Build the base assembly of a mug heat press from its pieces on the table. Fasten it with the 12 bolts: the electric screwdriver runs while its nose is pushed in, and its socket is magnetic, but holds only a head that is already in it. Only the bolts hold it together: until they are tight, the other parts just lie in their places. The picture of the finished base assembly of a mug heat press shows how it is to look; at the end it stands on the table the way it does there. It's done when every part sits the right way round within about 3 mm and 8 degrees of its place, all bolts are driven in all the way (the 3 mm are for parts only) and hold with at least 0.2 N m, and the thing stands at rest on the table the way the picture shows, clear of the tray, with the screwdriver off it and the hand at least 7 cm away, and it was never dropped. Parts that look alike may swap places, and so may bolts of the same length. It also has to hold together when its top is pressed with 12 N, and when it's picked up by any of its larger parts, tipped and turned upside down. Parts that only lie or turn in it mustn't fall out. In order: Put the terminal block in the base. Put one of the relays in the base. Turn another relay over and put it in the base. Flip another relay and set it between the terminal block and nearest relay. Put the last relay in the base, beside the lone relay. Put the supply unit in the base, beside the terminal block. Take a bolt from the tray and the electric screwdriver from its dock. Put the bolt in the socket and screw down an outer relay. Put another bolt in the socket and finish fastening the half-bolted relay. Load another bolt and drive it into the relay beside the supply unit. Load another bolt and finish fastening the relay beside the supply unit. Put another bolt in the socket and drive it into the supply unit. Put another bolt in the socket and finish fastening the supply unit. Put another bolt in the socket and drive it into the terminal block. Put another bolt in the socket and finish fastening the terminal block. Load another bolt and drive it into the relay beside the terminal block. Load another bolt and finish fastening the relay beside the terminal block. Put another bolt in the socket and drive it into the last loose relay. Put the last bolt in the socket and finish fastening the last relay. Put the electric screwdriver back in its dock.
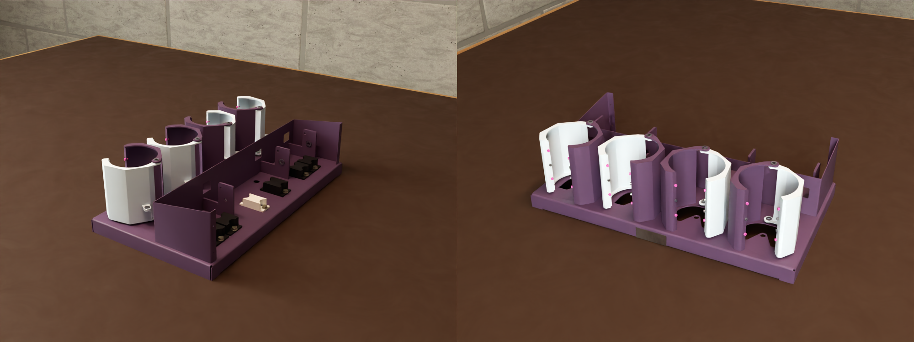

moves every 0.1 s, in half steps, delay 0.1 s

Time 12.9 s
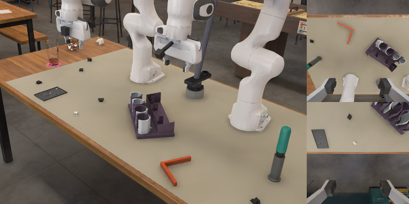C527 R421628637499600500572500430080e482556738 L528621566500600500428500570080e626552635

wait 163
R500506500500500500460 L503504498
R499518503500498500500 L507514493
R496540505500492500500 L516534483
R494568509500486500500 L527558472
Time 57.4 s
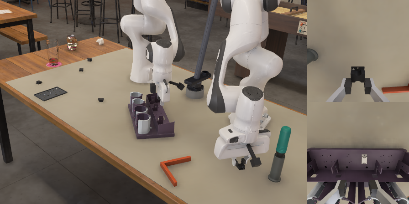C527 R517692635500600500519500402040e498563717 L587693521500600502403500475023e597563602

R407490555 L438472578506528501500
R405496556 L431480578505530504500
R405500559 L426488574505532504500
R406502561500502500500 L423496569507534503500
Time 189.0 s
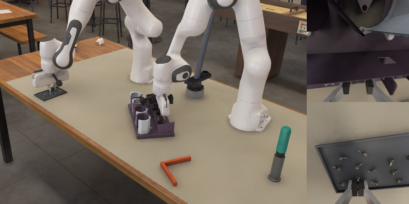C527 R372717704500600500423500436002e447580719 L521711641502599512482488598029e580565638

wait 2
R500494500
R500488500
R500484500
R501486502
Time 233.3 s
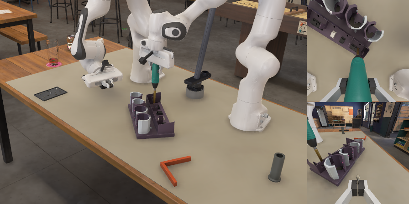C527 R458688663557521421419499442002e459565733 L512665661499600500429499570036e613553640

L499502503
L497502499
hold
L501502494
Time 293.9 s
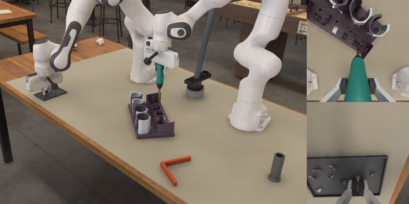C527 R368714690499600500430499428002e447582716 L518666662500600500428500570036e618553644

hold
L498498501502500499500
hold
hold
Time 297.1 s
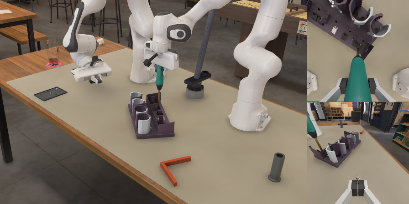C527 R445687673556528422419499442002e458563738 L518668662500600500428500570036e616553644

R555506456
R536508463 L501508502
R520506476
R507504489500500500500
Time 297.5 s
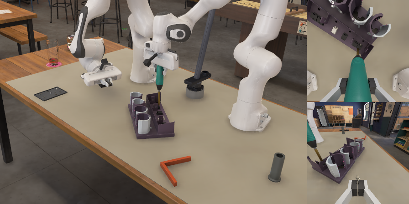C527 R458688664557522421419500442002e459564734 L518668662500600499428501570036e616553644

hold
R500500500
L502506503
hold
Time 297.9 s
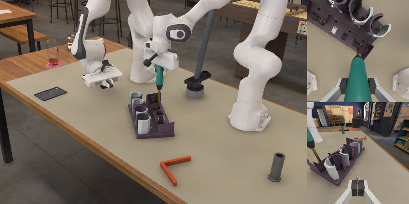C527 R458688663557522421419500442002e459564733 L518668662500600499428500570036e616553644

hold
hold
L503506501
hold
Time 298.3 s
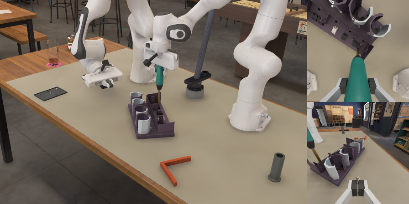C527 R458688663557522421419500442002e459564733 L518668663500600499428501570036e616553644

hold
L501506502
hold
hold
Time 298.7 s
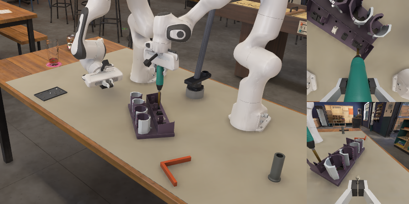C527 R458688663557522421419500442002e459564733 L518668662500600499428500570036e616553644

hold
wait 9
L502498503
L502490503
L502480503
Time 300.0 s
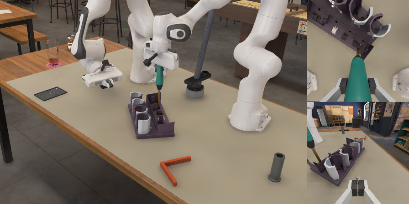C527 R458688663557522421419500442002e459564733 L518667663500600499428501570036e616553644

L501468502503498498500
L494448499502494499500
L488432496500490500500
L463422497500488500500
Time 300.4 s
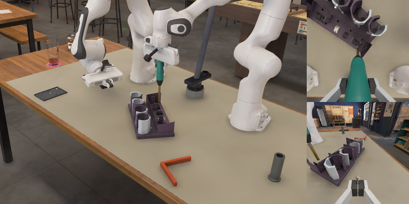C527 R458688663557522421419500442002e459564733 L517658662500600500426500567036e623553646

L438426498500486500500
L420438500500484500500
L411450504500482500500
L404462505501482502500
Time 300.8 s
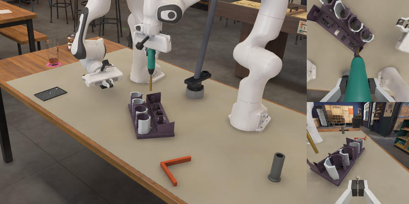C527 R458688663557522421419500442002e459564733 L504646663500600500419500559036e617553644

L402468504501482502500
L402470504501484502500
L402472504501484502500
L403474503501484502500
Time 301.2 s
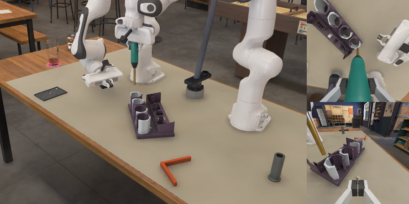C527 R458688663557522421419500442002e459564733 L484639663501600500412501548036e598556634

L405474502501486502500
L408474500501490502500
L417476502501492502500
L443490502
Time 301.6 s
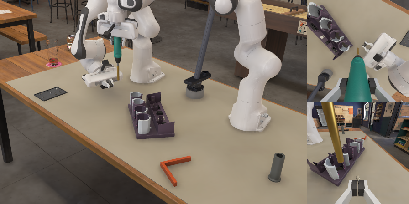C527 R458688663557522421419500442002e459564733 L464634664501600501408501539036e579565628

L471506502
L489508502
hold
hold
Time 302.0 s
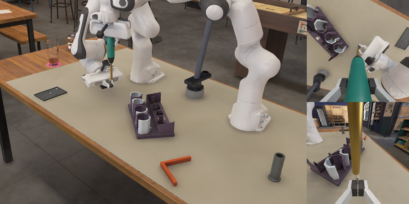C527 R458688663557522421419500442002e459564733 L458635664500600501408500538036e572571627

L500496500
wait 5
L500498500498498501500
hold
L501498502500500500500
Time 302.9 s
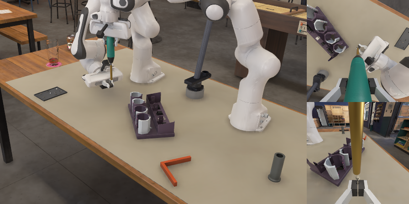C527 R458688663557522421419500442002e459564733 L458635664500600500407500538036e572570627

L500498500
hold
hold
L499502498
L498510497
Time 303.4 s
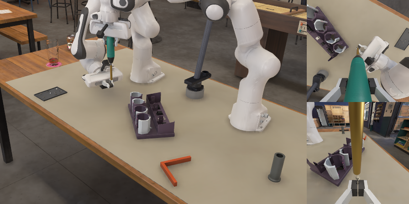C527 R458688663557522421419500442002e459564733 L458635664500600500407500538036e572570627

L500516496
L501516497
R500498500 L502510499
L500506500
